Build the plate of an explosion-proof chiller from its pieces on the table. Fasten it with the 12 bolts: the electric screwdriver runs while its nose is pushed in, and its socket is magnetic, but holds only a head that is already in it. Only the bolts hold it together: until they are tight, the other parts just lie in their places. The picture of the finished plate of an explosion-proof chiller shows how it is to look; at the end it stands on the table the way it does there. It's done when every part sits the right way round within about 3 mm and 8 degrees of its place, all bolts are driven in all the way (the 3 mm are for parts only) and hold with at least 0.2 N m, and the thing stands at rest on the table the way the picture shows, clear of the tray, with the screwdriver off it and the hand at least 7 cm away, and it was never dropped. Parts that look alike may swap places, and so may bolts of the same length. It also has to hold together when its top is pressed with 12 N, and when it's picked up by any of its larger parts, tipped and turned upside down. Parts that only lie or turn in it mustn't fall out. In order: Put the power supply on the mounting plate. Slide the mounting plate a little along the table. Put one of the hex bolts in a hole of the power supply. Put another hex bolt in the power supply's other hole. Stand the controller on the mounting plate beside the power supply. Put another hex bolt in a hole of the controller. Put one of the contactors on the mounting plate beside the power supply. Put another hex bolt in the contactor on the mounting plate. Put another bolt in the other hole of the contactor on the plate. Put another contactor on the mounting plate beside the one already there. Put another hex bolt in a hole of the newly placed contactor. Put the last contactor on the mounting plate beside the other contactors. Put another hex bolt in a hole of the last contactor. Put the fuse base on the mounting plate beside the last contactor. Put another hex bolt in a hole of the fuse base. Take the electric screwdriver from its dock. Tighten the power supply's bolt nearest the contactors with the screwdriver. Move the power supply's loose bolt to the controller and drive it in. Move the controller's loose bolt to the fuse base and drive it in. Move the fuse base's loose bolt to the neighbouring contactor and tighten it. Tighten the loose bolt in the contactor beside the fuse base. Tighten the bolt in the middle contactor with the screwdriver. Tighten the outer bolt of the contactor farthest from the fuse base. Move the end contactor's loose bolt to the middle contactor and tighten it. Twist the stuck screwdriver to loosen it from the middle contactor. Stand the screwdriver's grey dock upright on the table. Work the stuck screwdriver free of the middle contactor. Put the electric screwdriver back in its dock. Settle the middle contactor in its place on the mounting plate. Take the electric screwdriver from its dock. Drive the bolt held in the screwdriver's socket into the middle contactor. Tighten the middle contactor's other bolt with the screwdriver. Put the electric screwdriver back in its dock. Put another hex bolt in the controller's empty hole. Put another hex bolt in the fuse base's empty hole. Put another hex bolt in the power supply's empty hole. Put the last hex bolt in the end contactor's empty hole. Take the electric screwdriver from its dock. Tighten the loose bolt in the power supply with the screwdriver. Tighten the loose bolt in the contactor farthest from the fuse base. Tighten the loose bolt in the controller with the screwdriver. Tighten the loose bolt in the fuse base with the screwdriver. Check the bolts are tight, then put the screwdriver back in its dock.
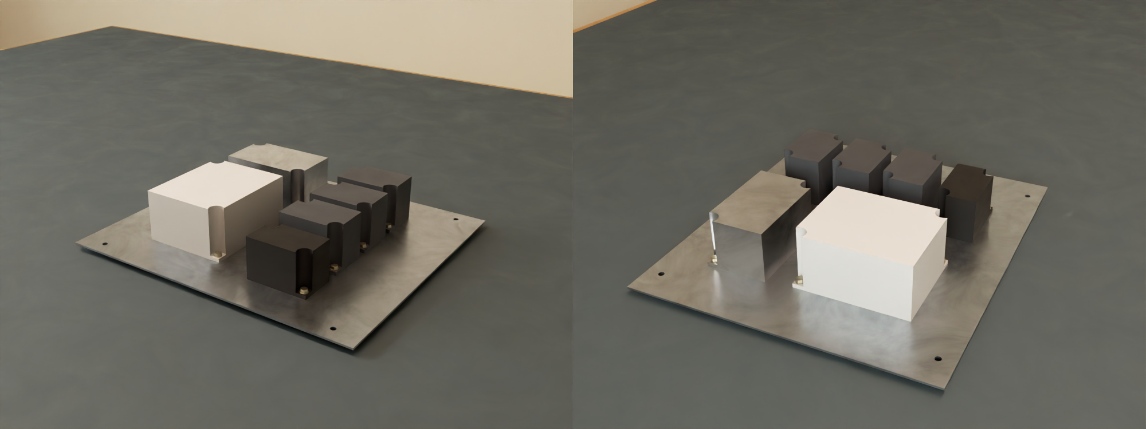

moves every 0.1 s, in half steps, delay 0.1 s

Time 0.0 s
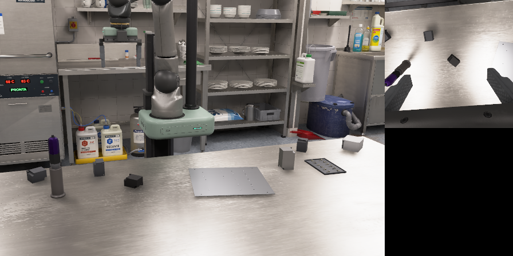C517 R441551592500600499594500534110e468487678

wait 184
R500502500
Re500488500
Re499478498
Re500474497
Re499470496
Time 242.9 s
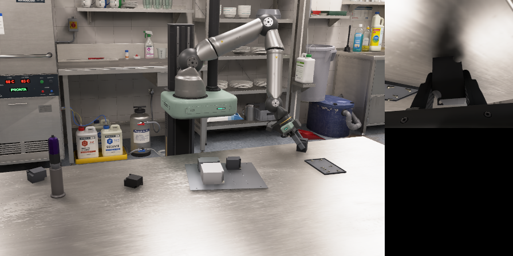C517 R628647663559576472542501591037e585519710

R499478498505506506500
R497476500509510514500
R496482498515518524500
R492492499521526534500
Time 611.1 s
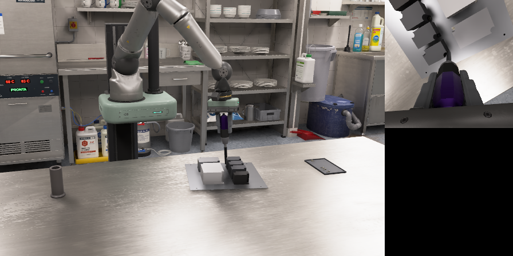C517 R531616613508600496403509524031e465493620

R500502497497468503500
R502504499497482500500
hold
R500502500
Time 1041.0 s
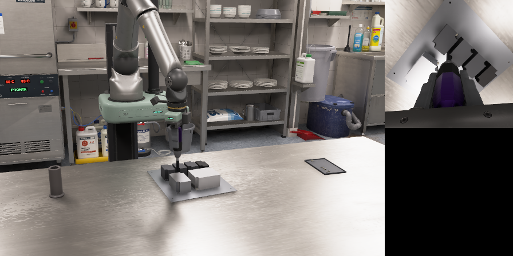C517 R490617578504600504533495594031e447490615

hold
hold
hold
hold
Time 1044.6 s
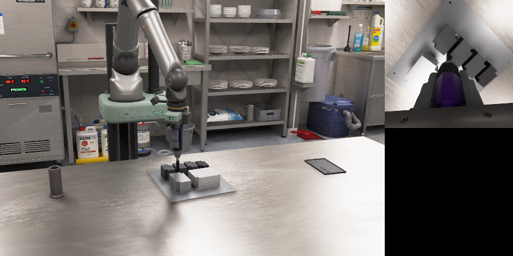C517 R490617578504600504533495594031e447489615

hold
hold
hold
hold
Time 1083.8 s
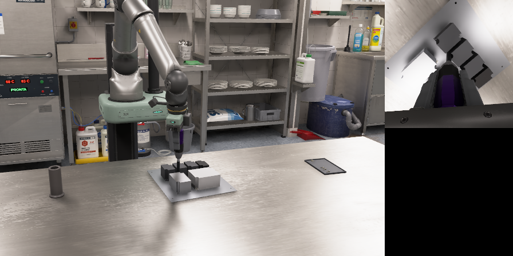C517 R491617575504599515521485597030e443494610

hold
hold
hold
hold
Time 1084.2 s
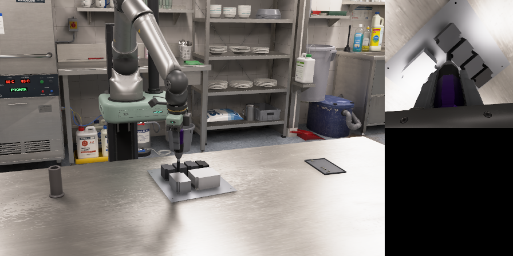C517 R491617575504599515521484597030e443495609

hold
hold
hold
hold
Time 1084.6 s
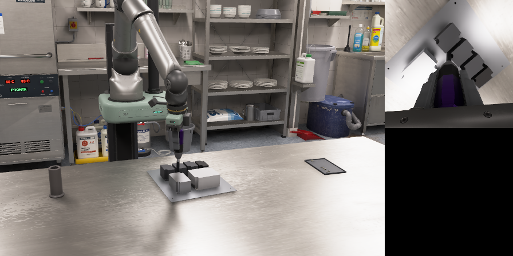C517 R490617575504599514521485597031e443494610

hold
hold
hold
hold
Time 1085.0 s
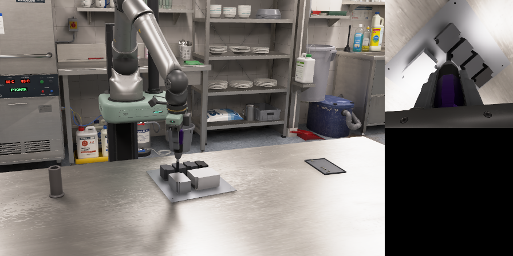C517 R490617575504599514521485597030e443494610

hold
hold
hold
hold
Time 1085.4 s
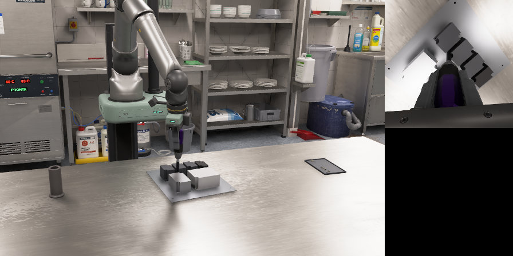C517 R490617575504599514521485597030e443494610

hold
hold
hold
hold
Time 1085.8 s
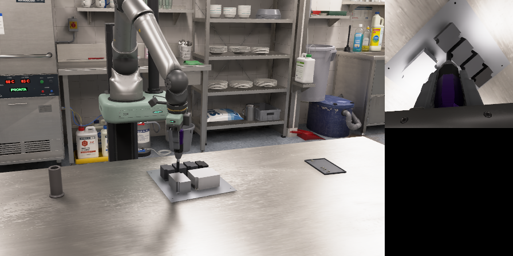C517 R490616575504599514521485597031e443494610

hold
R500496500
R500494500
hold
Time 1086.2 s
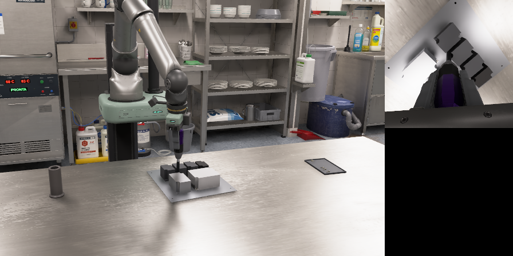C517 R490616575504599514521486597030e443494610

hold
R500496500
hold
hold
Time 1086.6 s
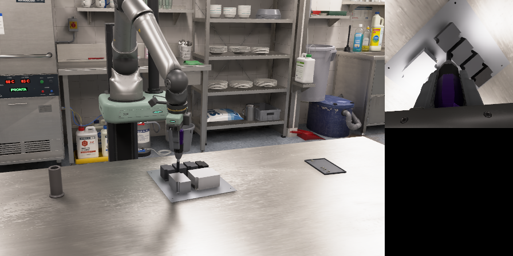C517 R490616575504599514521486597031e443494610

R500498500
R500496500
hold
hold
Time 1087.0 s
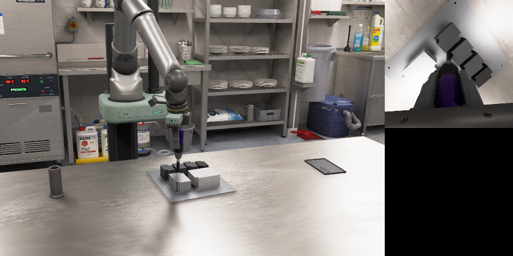C517 R490616575505599514521486597030e443494610

hold
hold
R500498500
hold
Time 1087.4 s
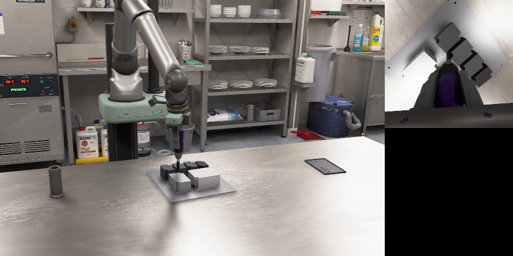C517 R490616575505599514521485597030e443494610

hold
hold
hold
hold
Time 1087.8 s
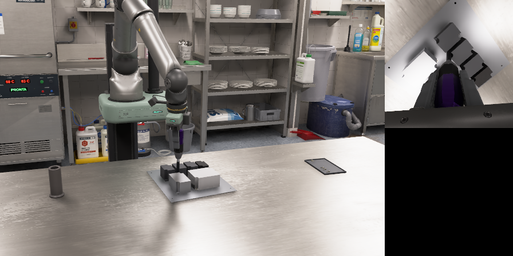C517 R490616575504599514521485597030e443494610

hold
hold
hold
hold
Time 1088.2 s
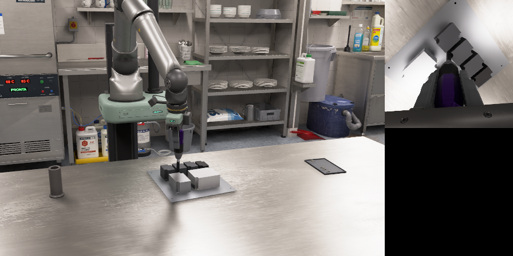C517 R490616575505599514521486597031e443494610

hold
hold
hold
R500498500
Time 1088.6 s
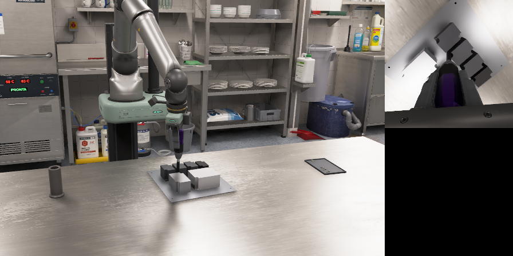C517 R490616575505599514521485597031e443494610

R502494499
R502492499
R500490500
hold
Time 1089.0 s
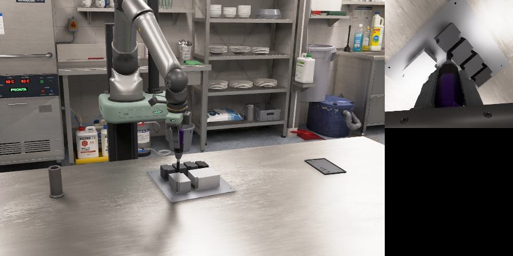C517 R490616575504599514521485597031e443494610

R500488500
R502486499
hold
R501490502
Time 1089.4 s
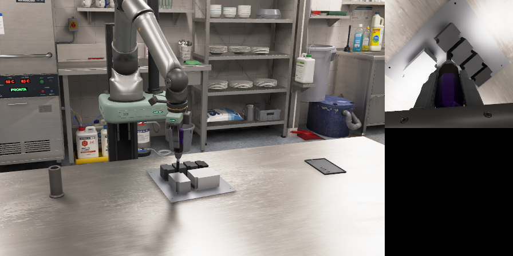C517 R490615574504599515521485597030e443494610

hold
R500488500
hold
hold
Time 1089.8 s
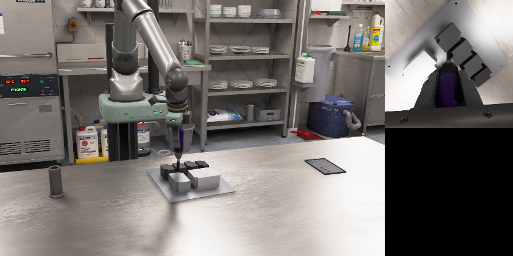C517 R490615575504599515521485597031e443493610

hold
hold
hold
hold
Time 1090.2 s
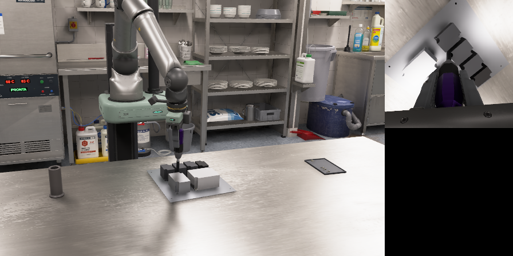C517 R490615575504599514521485597031e443493611

hold
hold
hold
hold
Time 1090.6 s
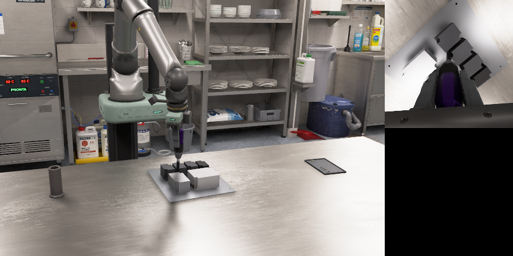C517 R490615575504599514521485597031e443493610

hold
hold
hold
hold
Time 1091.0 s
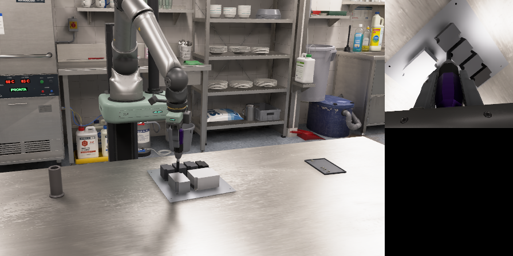C517 R490615575504599514521486597030e443493610

hold
hold
hold
hold
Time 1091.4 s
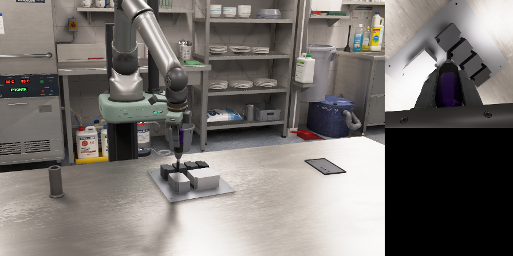C517 R490615575504599514521486597031e443493611

hold
hold
hold
hold
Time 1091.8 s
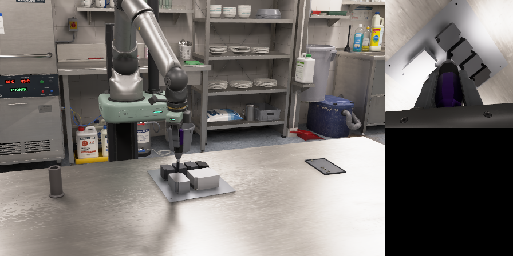C517 R490615575504599513521486597031e443493611

hold
hold
R502496499
hold
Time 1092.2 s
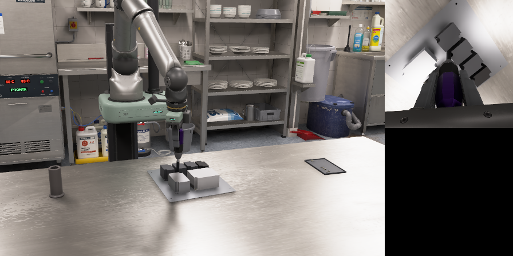C517 R490615575504599514521486597030e443493611

R502494499
hold
hold
hold
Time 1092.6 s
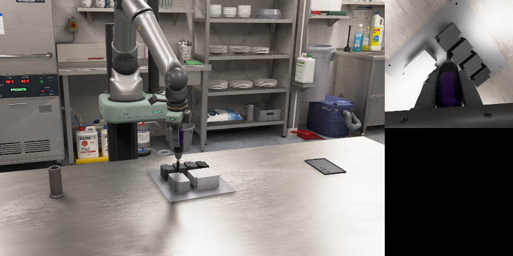C517 R490614575504599514521485597031e443493611

hold
R502498499
R500498500
R500496500
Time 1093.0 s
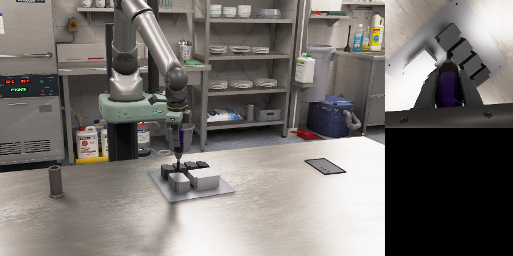C517 R490614575504599514521485597031e443493611

hold
hold
hold
hold
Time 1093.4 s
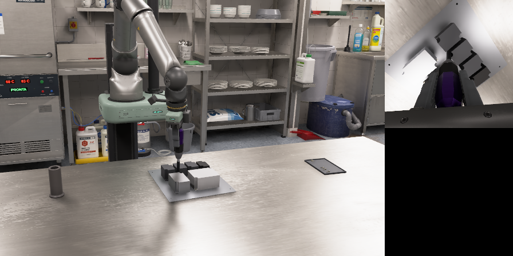C517 R490614575505599514521485597031e442493611

hold
hold
hold
hold
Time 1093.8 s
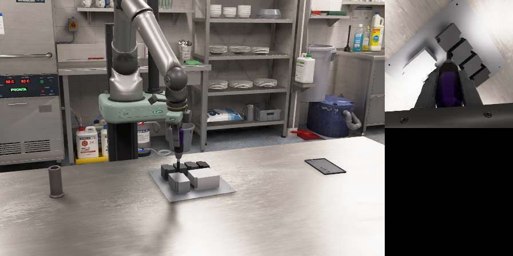C517 R490614575505599514521486597030e443493611

hold
hold
hold
hold
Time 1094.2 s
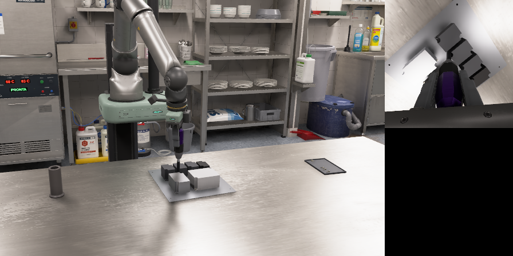C517 R490614575505599514521485597030e442493611

hold
R500502500
R500504500
R500506500
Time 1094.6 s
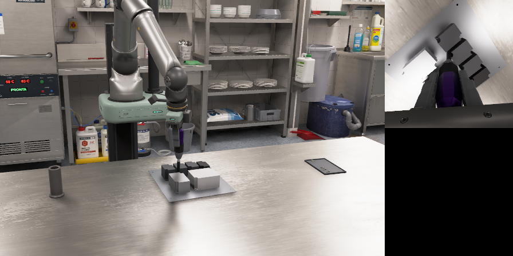C517 R490614575504599514521485597031e443493611

R500506500
R500508500
R500510500
R500506500
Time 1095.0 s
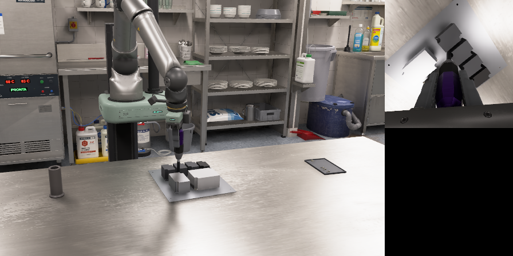C517 R490615575505599514521485597030e442493610

hold
hold
hold
hold
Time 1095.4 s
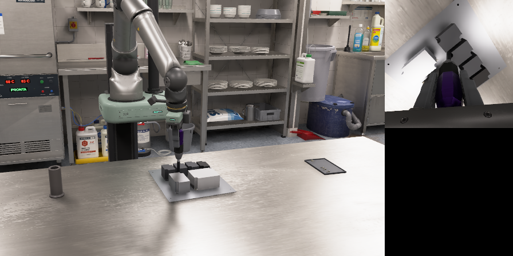C517 R490615575505599514519485597031e442493610

hold
hold
hold
R502506499
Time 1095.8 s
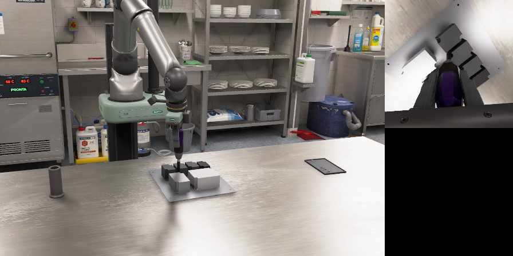C517 R490615575505599514519485597031e442493610

hold
R502506499
R502506499
hold
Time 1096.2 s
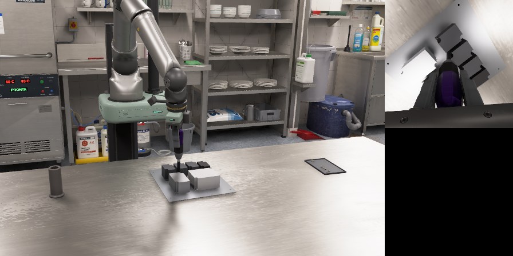C517 R490615575505599515519485597031e442494610

hold
R500506500
hold
hold
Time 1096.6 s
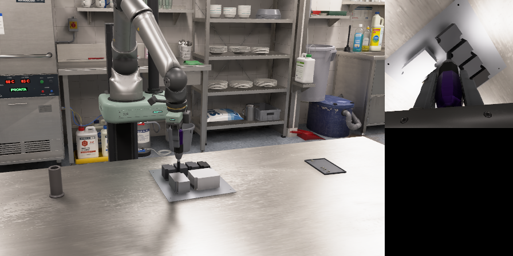C517 R490615575505599515520485597031e442493610

hold
hold
hold
hold
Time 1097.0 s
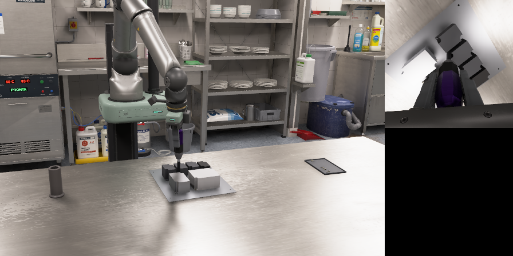C517 R490615575505599515520484597031e442494610

R500508500500500500515
R502508499500502500509
hold
hold
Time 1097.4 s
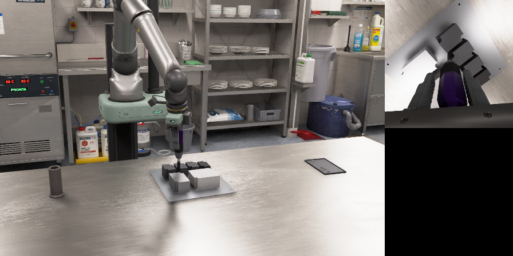C517 R491616575505599515521484597040e442494610

R498500501
hold
hold
hold
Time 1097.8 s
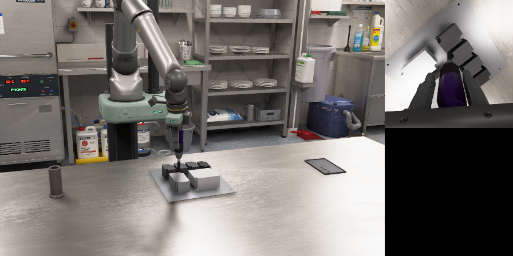C517 R491616575505599515521484597040e443494610

hold
hold
hold
hold
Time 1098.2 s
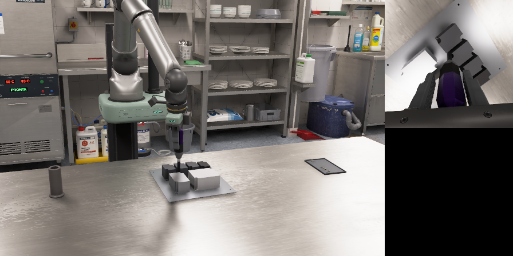C517 R491616575505599515521484597040e443494610

hold
hold
hold
hold
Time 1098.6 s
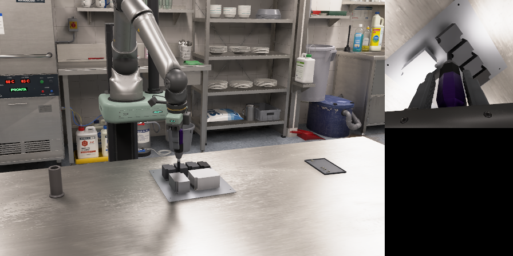C517 R491616575505599515521484597040e443494610

hold
hold
hold
hold
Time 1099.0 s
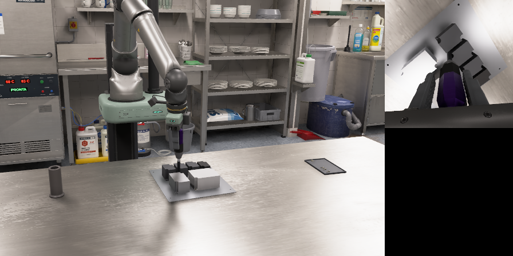C517 R491616575505599515521484597040e443494610

hold
hold
hold
hold
